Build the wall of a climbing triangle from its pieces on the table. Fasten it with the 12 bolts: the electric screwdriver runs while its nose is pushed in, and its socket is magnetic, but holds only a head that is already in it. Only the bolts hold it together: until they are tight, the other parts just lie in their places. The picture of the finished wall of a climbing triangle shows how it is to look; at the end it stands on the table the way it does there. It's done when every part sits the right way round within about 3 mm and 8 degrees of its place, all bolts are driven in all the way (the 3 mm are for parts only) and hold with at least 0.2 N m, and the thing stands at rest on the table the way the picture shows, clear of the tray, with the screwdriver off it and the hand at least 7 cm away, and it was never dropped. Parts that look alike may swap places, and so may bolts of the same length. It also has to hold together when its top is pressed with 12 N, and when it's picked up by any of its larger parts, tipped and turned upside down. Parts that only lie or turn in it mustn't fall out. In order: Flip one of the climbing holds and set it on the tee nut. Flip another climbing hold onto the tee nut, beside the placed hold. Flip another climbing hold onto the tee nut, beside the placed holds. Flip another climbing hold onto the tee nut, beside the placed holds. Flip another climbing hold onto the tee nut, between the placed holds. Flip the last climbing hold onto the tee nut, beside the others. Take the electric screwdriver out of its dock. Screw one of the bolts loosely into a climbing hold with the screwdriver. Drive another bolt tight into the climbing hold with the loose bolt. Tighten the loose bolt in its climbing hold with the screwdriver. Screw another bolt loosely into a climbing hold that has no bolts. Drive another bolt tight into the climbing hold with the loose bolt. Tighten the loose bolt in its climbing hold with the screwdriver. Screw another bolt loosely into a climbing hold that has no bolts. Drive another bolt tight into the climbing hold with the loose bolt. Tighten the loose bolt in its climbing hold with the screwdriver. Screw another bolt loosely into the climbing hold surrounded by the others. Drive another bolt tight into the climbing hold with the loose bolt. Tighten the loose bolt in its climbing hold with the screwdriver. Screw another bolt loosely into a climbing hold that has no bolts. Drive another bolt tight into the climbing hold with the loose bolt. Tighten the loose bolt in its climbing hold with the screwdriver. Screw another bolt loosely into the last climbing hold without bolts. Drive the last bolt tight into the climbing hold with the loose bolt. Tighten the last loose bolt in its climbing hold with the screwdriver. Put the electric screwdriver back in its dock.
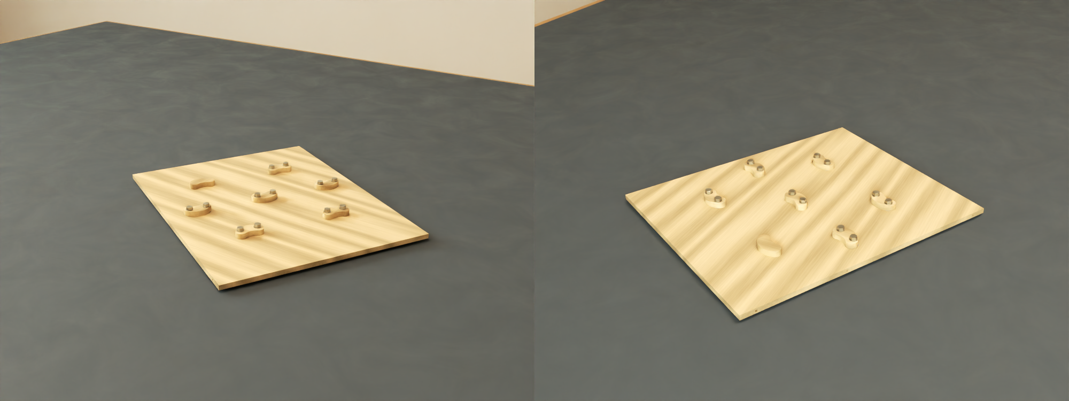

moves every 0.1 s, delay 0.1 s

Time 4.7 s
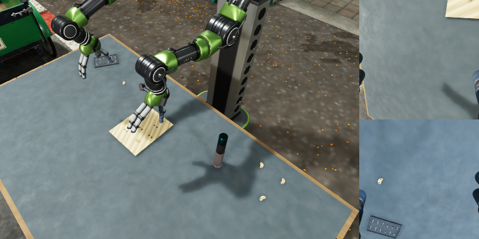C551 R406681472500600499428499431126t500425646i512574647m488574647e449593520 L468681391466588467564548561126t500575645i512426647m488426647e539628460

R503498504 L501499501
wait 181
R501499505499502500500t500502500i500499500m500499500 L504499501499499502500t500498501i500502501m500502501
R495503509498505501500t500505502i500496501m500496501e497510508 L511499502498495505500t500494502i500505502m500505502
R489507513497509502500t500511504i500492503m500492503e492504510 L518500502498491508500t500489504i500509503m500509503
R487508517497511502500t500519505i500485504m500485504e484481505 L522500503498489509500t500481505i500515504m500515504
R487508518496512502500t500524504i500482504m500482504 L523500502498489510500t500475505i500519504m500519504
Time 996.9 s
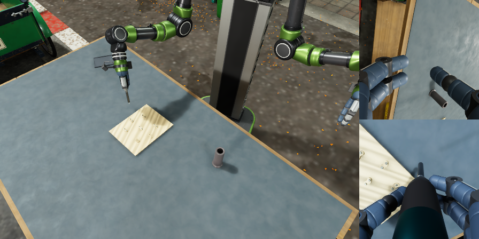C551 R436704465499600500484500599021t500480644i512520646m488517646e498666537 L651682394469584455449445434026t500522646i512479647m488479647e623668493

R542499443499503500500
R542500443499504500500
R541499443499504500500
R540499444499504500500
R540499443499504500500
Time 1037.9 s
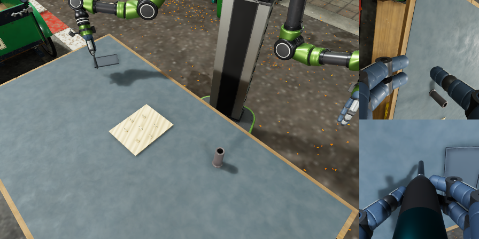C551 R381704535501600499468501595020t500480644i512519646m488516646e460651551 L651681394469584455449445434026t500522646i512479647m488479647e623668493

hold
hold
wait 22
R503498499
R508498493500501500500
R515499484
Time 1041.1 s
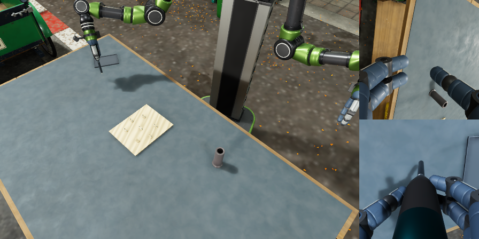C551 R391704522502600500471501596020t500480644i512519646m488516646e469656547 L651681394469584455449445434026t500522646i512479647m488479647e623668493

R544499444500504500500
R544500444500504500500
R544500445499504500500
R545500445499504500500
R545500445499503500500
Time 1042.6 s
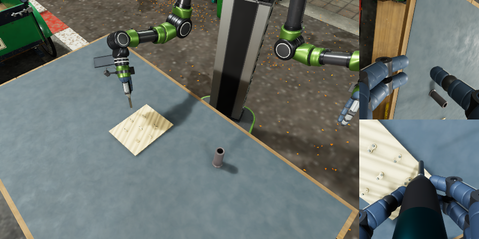C551 R440705456502600500486501599020t500480644i512520646m488516646e498666534 L651682394469584455449445434026t500522646i512479647m488479647e623668493

R545498446499503500500
R544497446499503500500
R544497446499504500500
R542498448499504500500
R538500452
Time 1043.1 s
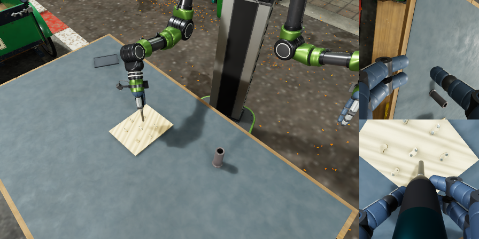C551 R457705435502600499490501600020t500480644i512520646m488516646e500664526 L651682394469584455449445433026t500522646i512479647m488479647e623668493

R532502459499503500500
R523504471
R515504481
hold
hold
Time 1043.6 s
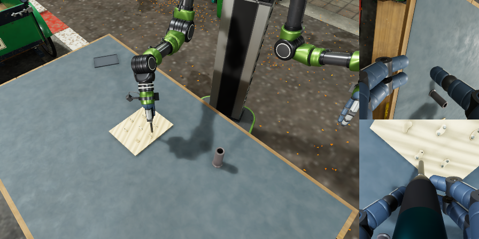C551 R467707421502600499493501600020t500480644i512520646m488516646e501662518 L651682394468584455449445433026t500522646i512479647m488479647e623668493

hold
hold
hold
R500499501
hold
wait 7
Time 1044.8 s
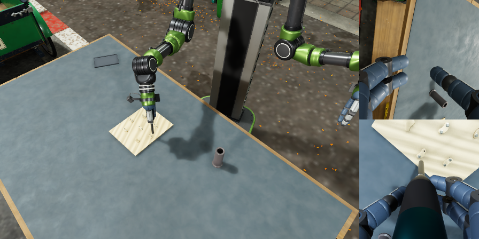C551 R468707420502600498493502600020t500480644i512520646m488516646e501662518 L651682394468584455449445434026t500522646i512479647m488479647e623668493

hold
hold
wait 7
R497499502
R494500503
R490502505
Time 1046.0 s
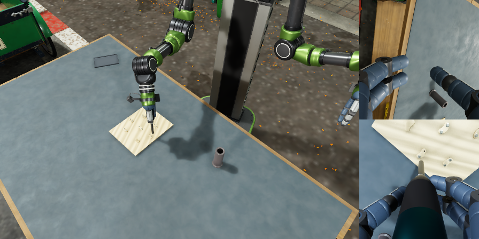C551 R467707420502600498493502600020t500480644i512520646m488516646e501662518 L651682394468584455449445434026t500522646i512479647m488479647e623668493

R489503506
R489503506
R490502505
R493502503
R495502502
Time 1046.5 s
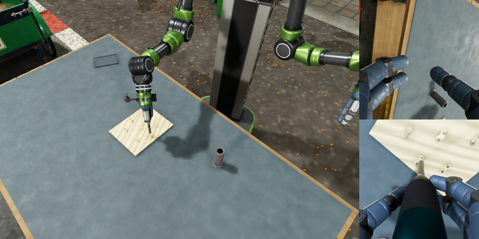C551 R464709422502600498493502600020t500480644i512520646m488516646e500662518 L651682394468584455449445434026t500522646i512479647m488479647e623668493

R498502501
R501501501
R501500502
R500500503
hold
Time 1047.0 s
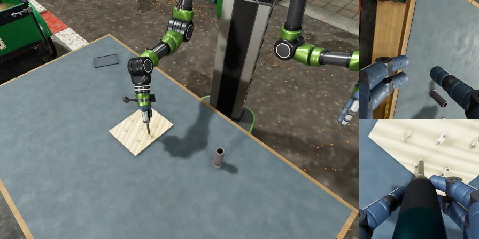C551 R463710422502600498493502600020t500480644i512520646m488516646e500662518 L651682394468584455449445434026t500522646i512479647m488479647e623668493

R498499501
R499499500
R501498500
R501498502
R500498504
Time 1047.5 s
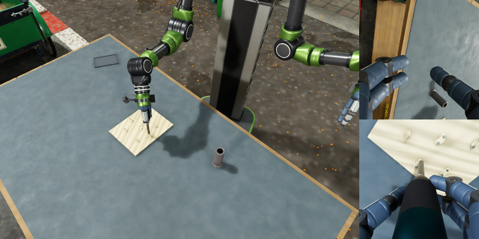C551 R463710422502600498493502600020t500480644i512520646m488516646e499662518 L651682394468584455449445434026t500522646i512479647m488479647e623668493

R498499503
R497499501
R499499499
R501498499
R502499500
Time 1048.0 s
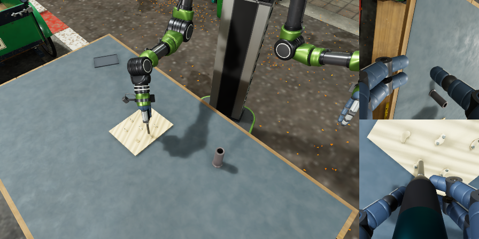C551 R462710422502600498493502600020t500480644i512520646m488516646e499662518 L651682394468584455449445434026t500522646i512479647m488479647e623668493

R501500502
hold
R499500502
hold
hold
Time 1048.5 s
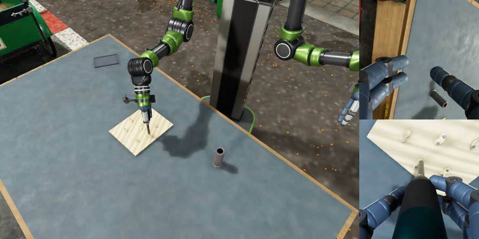C551 R463711422502600498493502600020t500480644i512520646m488516646e500662518 L651682394468584455449445434026t500522646i512479647m488479647e623668493

hold
hold
hold
hold
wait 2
R500499501
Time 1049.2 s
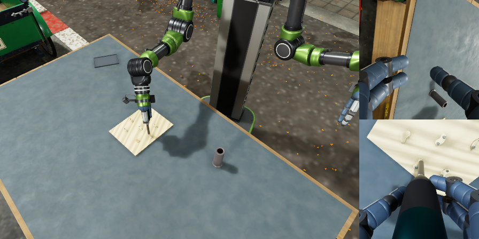C551 R462711422502600498493502600020t500480644i512520646m488516646e499662518 L651682394468584455449445434026t500522646i512479647m488479647e623668493

R499500500
R499501500
R500500500
R501499501
R501499502
R500499503
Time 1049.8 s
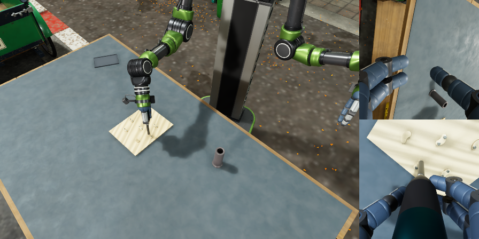C551 R462711422502600498493502600020t500480644i512520646m488516646e499662518 L651682394468584455449445434026t500522646i512479647m488479647e623668493

R499499501
R499499500
R501499499
R502499500
R501499502
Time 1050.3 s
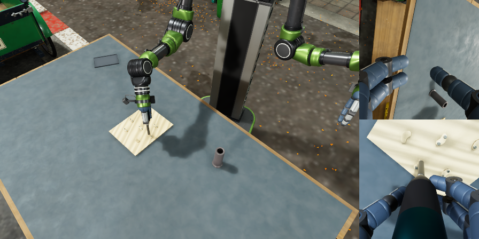C551 R462711422502600498493502600020t500480644i512520646m488516646e499662518 L651682394468584455449445434026t500522646i512479647m488479647e623668493

R500499504
R498499503
R497499500
R499499499
R501499499
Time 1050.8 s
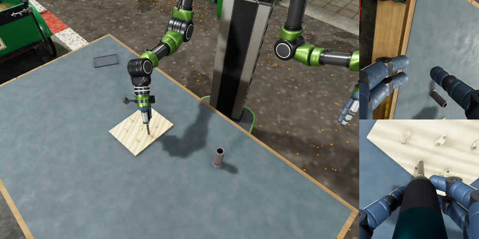C551 R462711422502600498493502600020t500480644i512520646m488516646e499662518 L651682394468584455449445434026t500522646i512479647m488479647e623668493

R502500502
R501500504
R500500503
R499501501
hold
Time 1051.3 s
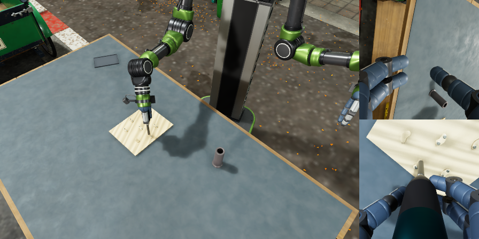C551 R462711422502600498493502600020t500480644i512519646m488516646e500662518 L651682394468584455449445434026t500522646i512479647m488479647e623668493

hold
hold
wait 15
R500502501
R500503501
R500505501
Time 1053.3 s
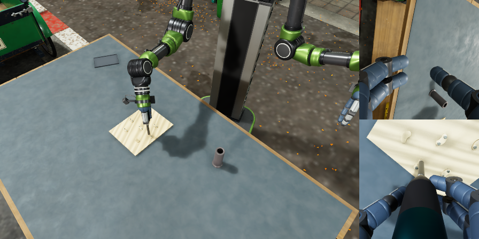C551 R462712422502600498493502600020t500481644i512520646m488516646e499662518 L651682394468584455449445434026t500522646i512479647m488479647e623668493

R500506501
R500506502
R500506502
hold
hold
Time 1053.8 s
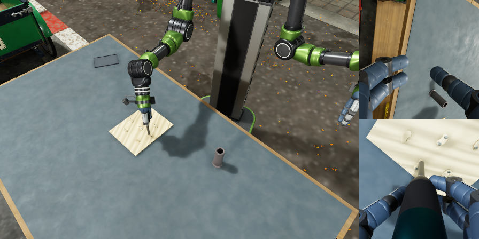C551 R462712422502600498493502600020t500481644i512520646m488516646e499662518 L652682394468584455449445434026t500522646i512479647m488479647e623668493

hold
hold
hold
hold
R500504501
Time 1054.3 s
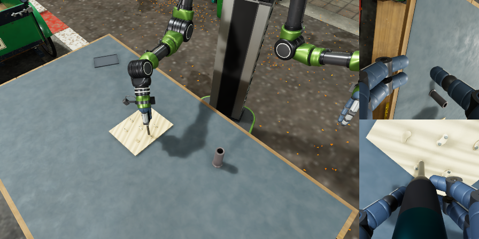C551 R462713422502600498493502600020t500481644i512520646m488516646e499662518 L652682394468584455449445434026t500522646i512479647m488479647e623668493

Rt500518493
hold
R500504502
hold
hold
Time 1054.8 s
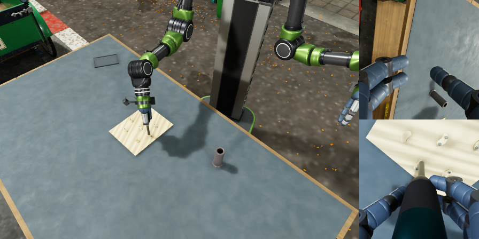C551 R462713421502600498493502600020t500481644i512520646m488516646e499661517 L652682394468584455449445434026t500522646i512479647m488479647e623668493

hold
hold
R500502502
R500500502
R500499501
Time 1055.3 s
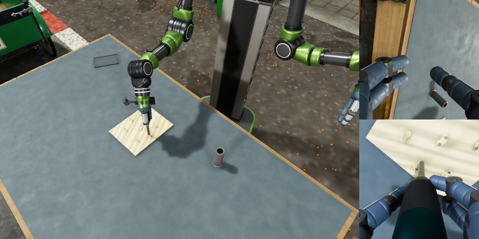C551 R462713422502600498493502600020t500481644i512520646m488516646e499662518 L652682394468584455449445434026t500522646i512479647m488479647e623668493

hold
hold
hold
R500501502500500500500
hold
hold
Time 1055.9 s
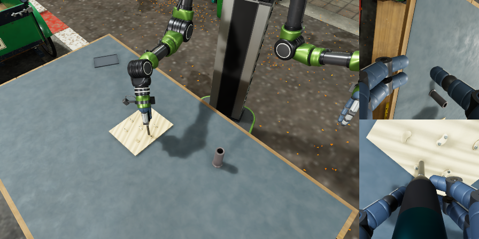C551 R462712422502600499493502600020t500481644i512520646m488516646e499662518 L651682394468584455449445434026t500522646i512479647m488479647e623668493

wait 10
R500500501
R500499501t500516494i500484495m500488495
Rt500512496i500487496m500491496
Rt500509497i500489497m500493497
R502500501t500507498i500491497m500494498
R504500502t500506498i500492497m500495498
R505500502t500505499i500492498
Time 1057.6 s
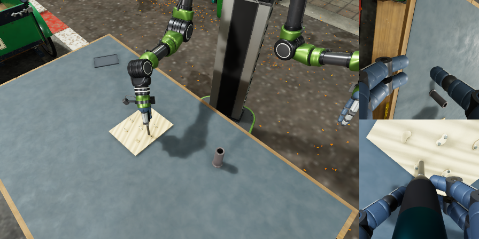C551 R462712422502600499493502600021t500480644i512520646m488517646e499662518 L651682394468584455449445434026t500522646i512479647m488479647e623668493

R505500502m500496499
R504500501
hold
R500501501t500505499i500493498m500497499
R498504501t500504499i500495498m500498499
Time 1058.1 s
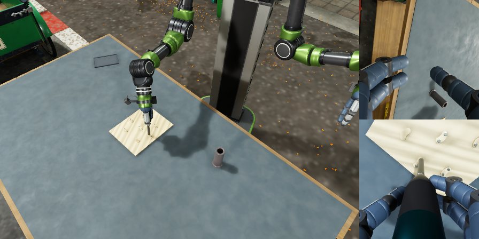C551 R464712422501600499493502600022t500479645i512520646m488517646e500662518 L651682394468584455449445434026t500522646i512479647m488479647e623668493

Rt500501500i500498500m500499500
Rt500499500i500501500m500501500
Rt500498500i500502500m500502500
R499502501t500496500i500503500m500503500
Rt500495500i500504500m500504500
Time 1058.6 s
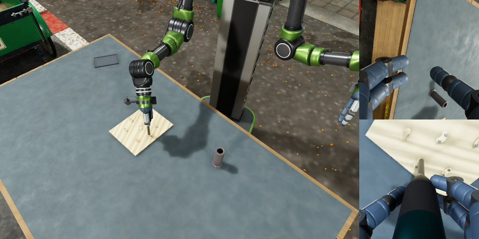C551 R464713422502600498493502600025t500478645i512521646m488518646e500662518 L652682394468584455449445434026t500522646i512479647m488479647e623668493

Rt500494500i500507500m500511500
Rm500509500
Ri500504500
Rt500498500
R499501502
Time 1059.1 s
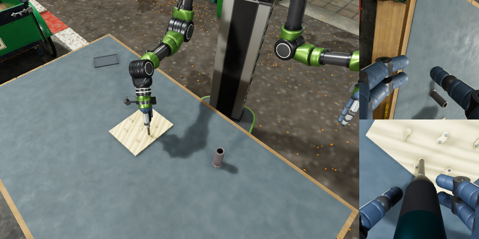C551 R463713421502600498493502600040t500471645i512529646m488529646e500662518 L651682394468584455449445434026t500522646i512479647m488479647e623668493

R496501503501500501500
R493501503502500503500
R493501503
hold
hold
hold
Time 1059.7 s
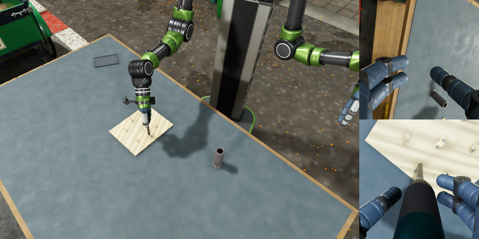C551 R462712422499600500493500600042t500470645i512529646m488529646e499662517 L651682394468584455449445434026t500522646i512479647m488479647e623668493

Rt500503500i500496500m500497500
Rt500504500i500495500m500496500
Rm500496500
Rt500504500i500495500m500496500
Rt500504500i500495500m500496500
Rm500496500
